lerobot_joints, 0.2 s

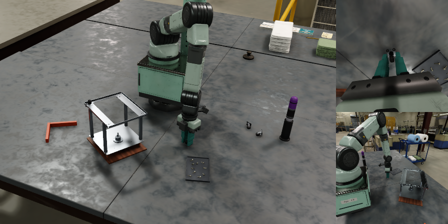R joints -46 55 -7 118 38 10 25, 307 226 24, 0 0 -100, 35 94 0, 22. Camera 1627 648 1026, -79 -31 -53, -39 92 4
{"j1.pos": -46.2, "j2.pos": 54.7, "j3.pos": -7.4, "j4.pos": 117.9, "j5.pos": 37.9, "j6.pos": 9.7, "j7.pos": 24.8, "grip.pos": 23}

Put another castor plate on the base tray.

{"j1.pos": -46.2, "j2.pos": 54.7, "j3.pos": -7.4, "j4.pos": 117.8, "j5.pos": 37.9, "j6.pos": 9.8, "j7.pos": 24.8, "grip.pos": 0}
